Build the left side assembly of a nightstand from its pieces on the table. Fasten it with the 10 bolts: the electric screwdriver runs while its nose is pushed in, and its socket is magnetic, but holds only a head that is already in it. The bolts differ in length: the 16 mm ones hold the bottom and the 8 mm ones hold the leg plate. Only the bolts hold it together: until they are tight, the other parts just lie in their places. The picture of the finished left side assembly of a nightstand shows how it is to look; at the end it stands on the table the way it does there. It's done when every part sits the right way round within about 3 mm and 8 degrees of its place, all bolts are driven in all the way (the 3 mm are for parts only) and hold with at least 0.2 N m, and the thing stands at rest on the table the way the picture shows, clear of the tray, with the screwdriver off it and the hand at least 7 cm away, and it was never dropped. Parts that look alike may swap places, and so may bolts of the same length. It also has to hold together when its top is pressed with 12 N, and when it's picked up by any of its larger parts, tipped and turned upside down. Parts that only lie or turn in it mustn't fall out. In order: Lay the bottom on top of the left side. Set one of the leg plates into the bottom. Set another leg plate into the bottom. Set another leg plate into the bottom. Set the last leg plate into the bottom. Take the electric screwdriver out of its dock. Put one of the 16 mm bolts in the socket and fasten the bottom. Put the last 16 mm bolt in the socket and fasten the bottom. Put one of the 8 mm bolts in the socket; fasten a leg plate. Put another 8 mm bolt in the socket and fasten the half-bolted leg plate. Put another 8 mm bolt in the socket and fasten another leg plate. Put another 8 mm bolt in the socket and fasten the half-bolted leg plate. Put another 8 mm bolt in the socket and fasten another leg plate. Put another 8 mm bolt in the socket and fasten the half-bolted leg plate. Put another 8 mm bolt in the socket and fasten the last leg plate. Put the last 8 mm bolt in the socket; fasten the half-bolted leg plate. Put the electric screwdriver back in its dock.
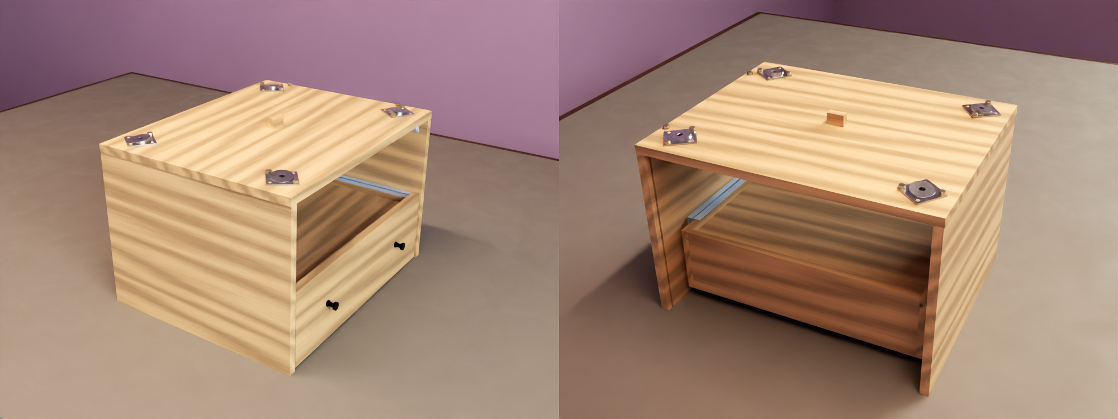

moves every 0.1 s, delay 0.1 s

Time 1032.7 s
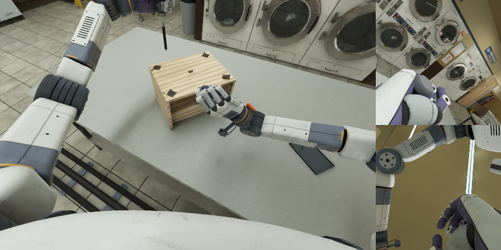C553 R512570338440454565449459424002t518534606i518560608m507543574r490540566l478539559e621574286 L495533396589501455455505411000t535435602i520460566m505461566r490466562l478467558e423567322

Lt499498498 B497493524
Ll499491490 B498497513
Lm501493491
L500499499r500491492
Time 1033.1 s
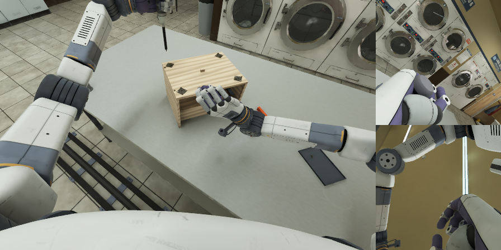C553 R512570338440454565449459424002t518534606i518560608m507543574r490540566l478539559e621574286 L495533396589501455455505411000t534435602i520460566m505461566r490466562l478467558e423567322

hold
hold
hold
hold
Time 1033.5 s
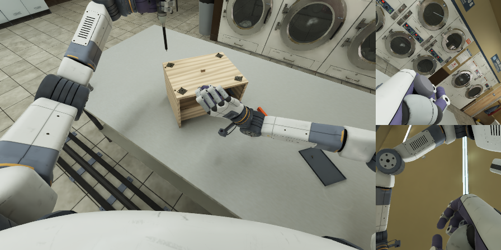C553 R512570338440454565449459424002t518534606i518560608m507543574r490540566l478539559e621574286 L495533396589501455455506411000t534434601i520460566m506461566r491466561l478468558e423567322

hold
Lt500499499m500493492
Lr499490493l500490491
hold
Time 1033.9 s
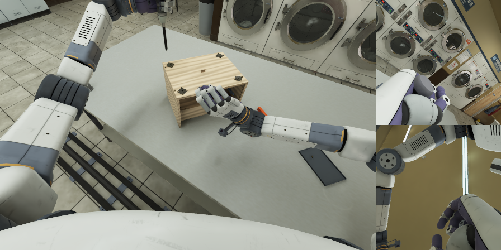C553 R512570338440454565449459424002t518534606i518560608m507543574r490540566l478539559e621574286 L495533396589501455455506411000t535435601i520460566m506461566r491466561l478468558e423567322

Lt499498500
hold
Lm499494491l500491490
Li501494491
hold
hold
Lt500498498
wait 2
R503498502499501501500 L499504499
R507494506498503502500 L497512499m500493491
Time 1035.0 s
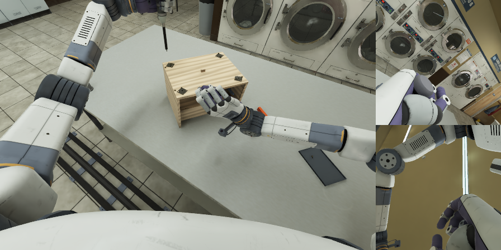C553 R512570338440454565449459424002t518534606i518560608m507543574r490540566l478539559e621574286 L495533396589501455455506411000t535435602i520460566m505461566r491466562l478467559e423567322

R514488513497506505500 L497522499500499501500
R521482521495509507500 L497529498
R527477526493512509500 L498527499r498491492
R531473529492514510500 L499521500m501493491
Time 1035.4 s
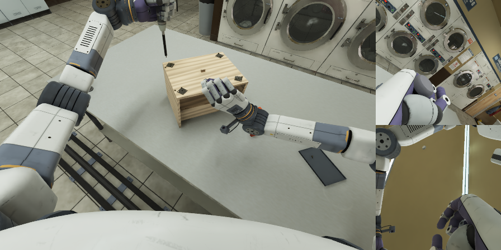C553 R518565344448453572446452431002t518534606i518560608m507543574r490540566l478539559e623574284 L494541395589501455455505411000t535435602i520460566m505461566r491466562l478467559e422572320

R534474528492514511500 L501511499l499491490
R535476528492514511500 L501506499
R535479526491515511500
R537480526491515511500 Lr499491492
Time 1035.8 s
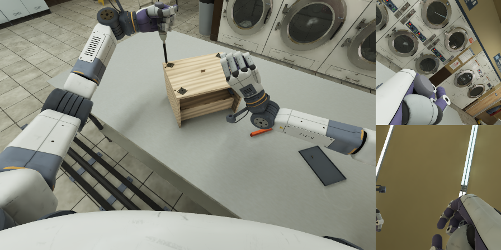C553 R532555357470457585443437448002t518534606i518560608m507543574r490540566l478539559e626574280 L494548395589501455455505411000t535435602i520460566m506461566r490466561l477467559e422576319

R538482524491515510500
R537485521491514510500
R537487519490514510500e506496493 Ll500491490
R538489517490514509500 Lt499498498m500493491r500490493
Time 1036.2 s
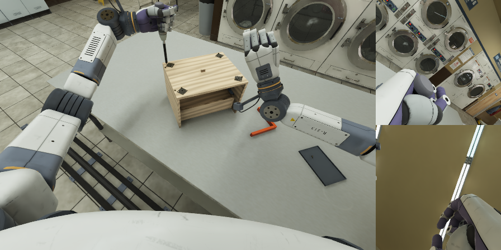C553 R548547367495466594444423469002t518534606i518560608m507543574r490540566l478539559e628574276 L494548395589501455455505411000t535435602i520460566m506461566r490466561l477467558e422576319

R539491516489514509500
R538493514489514510500
R537495512489514510500
R536497510488513509500e506491495
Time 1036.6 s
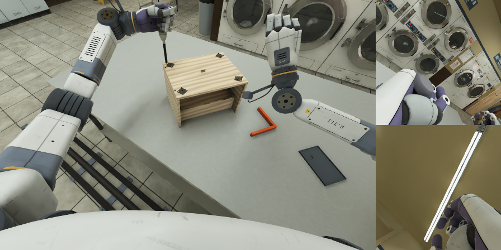C553 R563544374515480597450414490002t518534606i518560608m507543574r490540566l478539559e631572273 L494548395589501455455505411000t534434601i520460566m506461566r491466562l477467558e422576319

R535499508487512509500 Lt499498499
R535500505487512509500 Li501493491m499493491
R533503503487511509500 Lt499498500
R533505502486511509500 Lr499491492
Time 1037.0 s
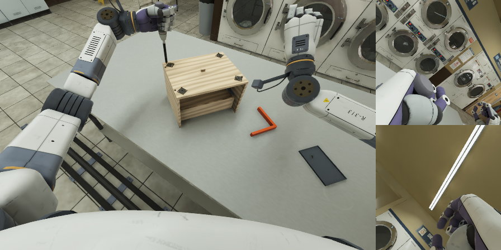C553 R581544378535503594464408516002t518534606i518560608m507543574r490540566l478539559e633569271 L494547395589501455455505411000t534434601i520460566m505461566r491466562l477467558e422576319

R530507500486510509500e506488494
R528509498485510509500 Lt500498499l500491489
R526510495485509509500
R524511493485508509500 Lt500498498
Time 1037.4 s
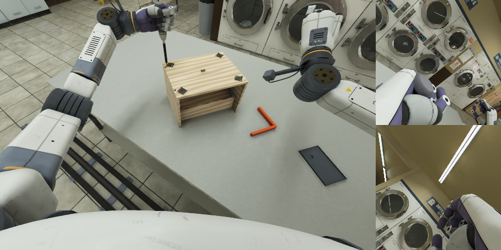C553 R594548378547527584480410539002t518534606i518560608m507543574r490540566l478539559e635564268 L494547395589501455455505411000t534435602i520460566m505461566r491466561l477467558e422576319

R522511490484507509500 Lm500493491
R518512489484506509500 Ll500491490
R516514487484505510500
R513515485484504510500
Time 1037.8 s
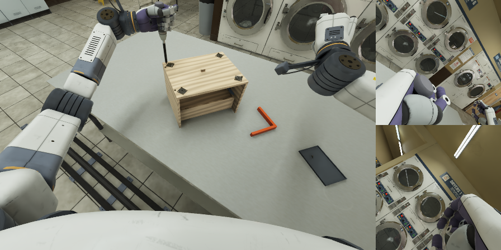C553 R603553375550548572495418557002t518534606i518560608m507543574r490540566l478539559e637561265 L494547395589501455455505411000t535435602i521460566m505461566r491466561l478467558e422576319

R510515483483503510500 Lm501493491
R507515481483503510500
R504513479483502510500 Lr498490493
R500513478483500510500e504489490
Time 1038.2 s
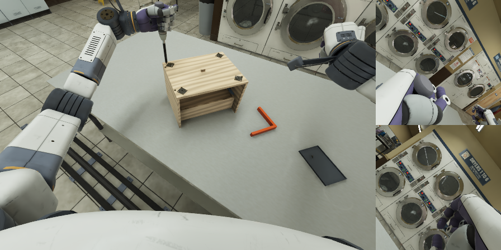C553 R608561367544572554510437577002t518534606i518560608m507543574r490540566l478539559e639558261 L494547395589501455455505411000t535435602i521460566m506461566r491466561l478467558e422576319

R497513476483499511500 Lt499498499
R495512474484498511500
R493511473484497511500
R490508473484495511500 Lm500493491
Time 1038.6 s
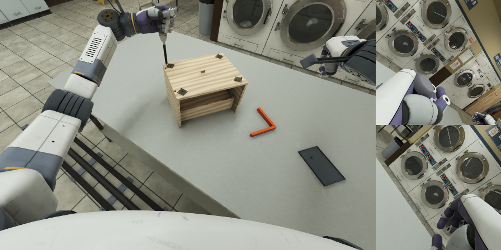C553 R607567358533587537517456588002t518534606i518560608m507543574r490540566l478539559e641555256 L494549395589501455455505411000t535435602i521460566m506461566r490466561l478467558e422576319

R487507472484495512500 Lr499491493
R484506471485494512500 Li500493491
R483504472486494511500
R483503473487493511500
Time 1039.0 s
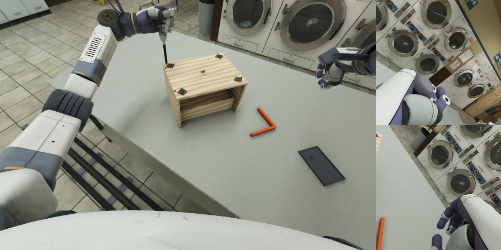C553 R601572344514598516515482597002t518534606i518560608m507543574r490540566l478539559e642552251 L494549395589501455455505411000t534435602i520460566m506461566r490466561l478467558e422576319

R486502478490494509500 Lm499493491
R491502484493496507500 Lr500490493
R495501491496498504500
Li501493491
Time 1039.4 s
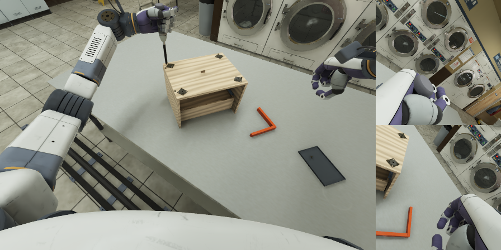C553 R595573335502600503509497600002t518534606i518560608m507543574r490540566l478539559e643551248 L494549395589501455455505411000t534435602i520460566m505461566r490466561l478467558e422576319

Lr499491492
hold
Lm500493491
hold
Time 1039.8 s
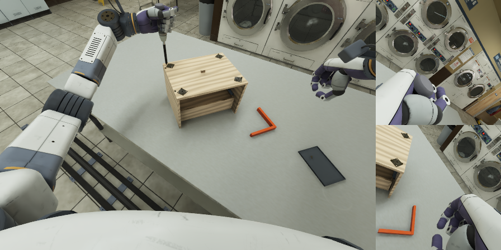C553 R594573333500600500508500600002t518534606i518560608m507543574r490540566l478539559e643551248 L494549395589501455455505411000t534435602i520460566m505461566r491466561l478467558e422576319

hold
Lm501493492
hold
Ll501490491
Li502493491
hold
Ll500491490
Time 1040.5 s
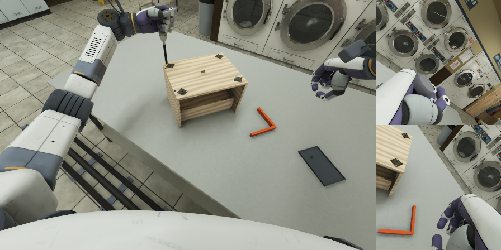C553 R594573333500600500508500600002t518534606i518560608m507543574r490540566l478539559e643551248 L494549395589501455455505411000t534435602i520460566m506461566r491466561l478467559e422576319

hold
hold
Li500493491m499494491
Ll499491490
Lr499490493
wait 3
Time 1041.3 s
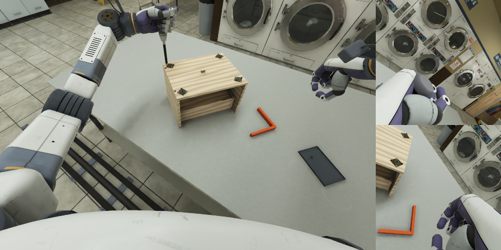C553 R594573333500600500508500600002t518534606i518560608m507543574r490540566l478539559e643551248 L494549395589501455455505411000t534435602i520460566m505461566r491466562l478467559e422576319

hold
hold
hold
Lt500498498m501493491
hold
hold
hold
Lr499491492
hold
Li501493491
hold
Lt499498499m500493491
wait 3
L500500499t500499500m499493491
L500502498
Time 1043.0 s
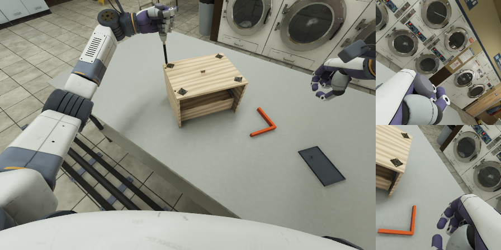C553 R594573333500600500508500600002t518534606i518560608m507543574r490540566l478539559e643551248 L494549395589501455455505411000t534434601i520460566m506461566r491466561l478467559e422576319

L500504498
L500503499
L500503500l500491489
L501502500
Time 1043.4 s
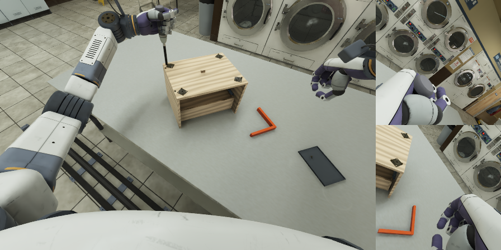C553 R594573333500600500508500600002t518534606i518560608m507543574r490540566l478539559e643551248 L494550395589501455455505411000t535435602i520460566m505461566r491466561l478467559e422577319

L501503500t499498498m500493491
L500502500
L500502499
hold
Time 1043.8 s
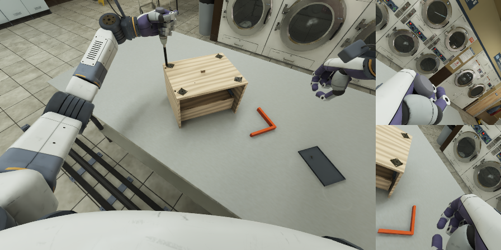C553 R594573333500600500508500600002t518534606i518560608m507543574r490540566l478539559e643551248 L494551395589501455455505411000t534435602i520460566m505461566r491466561l478467558e422578319

Lm501493491
Ll500491490
L500499500
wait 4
L500502500m500493491r499490493
L500505500i502493491
L501507500t500498500
R500500500 L501509500
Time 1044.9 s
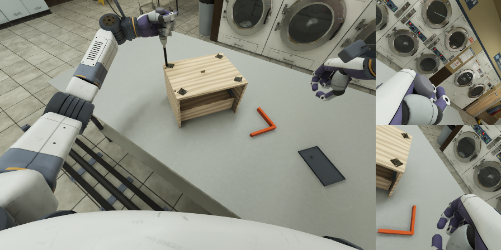C553 R594573333500600501508499600002t518534606i518560608m507543574r490540566l478539559e643551248 L494552395589501455455505411000t534435601i521460566m506461566r491466561l478467558e422578319

L500509501i501493491
L499509501m499493491
Lt499498498
Li500493491
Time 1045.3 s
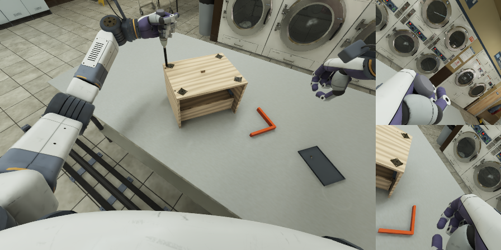C553 R594573333500600501508499600002t518534606i518560608m507543574r490540566l478539559e643551248 L494553395589503455455506411000t535435603i521460566m506461566r491466562l478467558e422579319

hold
hold
Lt499498498
L499507502
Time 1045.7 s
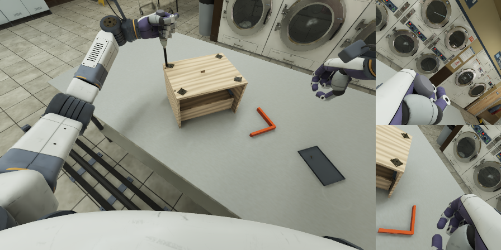C553 R594573333500600501508499600002t518534606i518560608m507543574r490540566l478539559e643551248 L494553395589503455455506411000t535435602i520460566m505461566r491466562l478467558e422579319

hold
L499508502
hold
Lm500493491r498491492
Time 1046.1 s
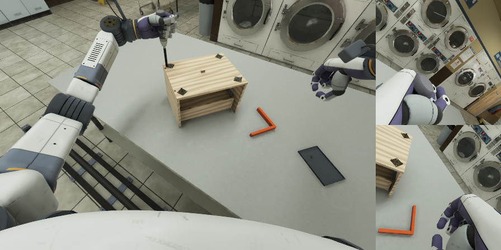C553 R594573333500600501508499600002t518534606i518560608m507543574r490540566l478539559e643551248 L494553395589503455455506411000t534434601i520460566m505461566r491466562l478467558e422579319

hold
Lt499498499l500491491
hold
Lt500498500
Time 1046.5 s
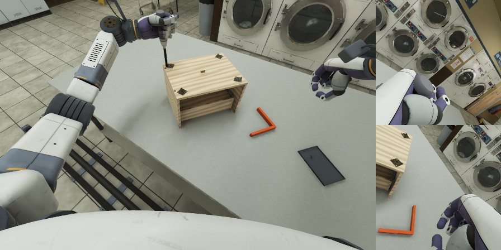C553 R594573333500600501508499600002t518534606i518560608m507543574r490540566l478539559e643551248 L494553395589503455455506411000t534434601i520460566m505461566r490466561l478467558e422579319

hold
L499508502
Lm501493491
Lr499490493
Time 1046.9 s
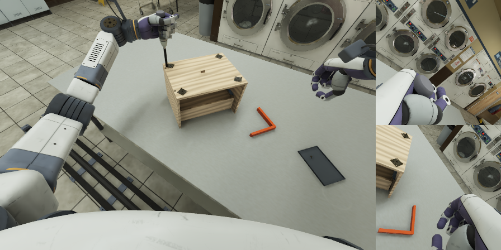C553 R594573333500600501508499600002t518534606i518560608m507543574r490540566l478539559e643551248 L494553395589503455455506411000t535435603i520460566m505461566r490466561l478467559e422579319

Lt499498498
hold
Lr499491492
L499508502l499491490
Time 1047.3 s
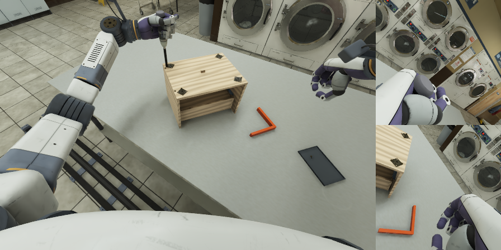C553 R594573333500600501508499600002t518534606i518560608m507543574r490540566l478539559e643551248 L494554395590503456456506411000t535435602i520459566m506461566r490465562l478467559e422579318

Lm499493491
hold
Ll500491489
hold
hold
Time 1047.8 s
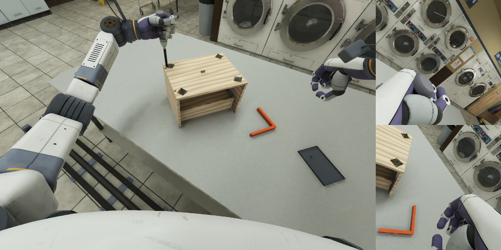C553 R594573333500600501508499600002t518534606i518560608m507543574r490540566l478539559e643551248 L494554395589503455455506411000t534435602i520460566m505461566r490466562l478467559e422579319

hold
Lr500491492
Ll500492490
hold
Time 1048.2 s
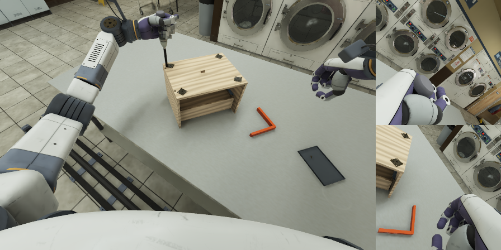C553 R594573333500600501508499600002t518534606i518560608m507543574r490540566l478539559e643551248 L494554395589503455455506411000t534435602i520460566m505461566r491466562l478467559e422579319

hold
hold
Lr499491492
hold
hold
hold
Lm500494491
Ll500492489
Lr498491492
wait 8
Li501494491r499490493
hold
hold
Ll500492490
hold
hold
Lt500498498r500491492
hold
hold
hold
hold
hold
Li501493491r499491492
hold
Lt499499499
Lt499499500
Lr498491493
hold
hold
hold
Lt499498499i500493491l500491490
hold
hold
hold
hold
Ll501492491
L499507503
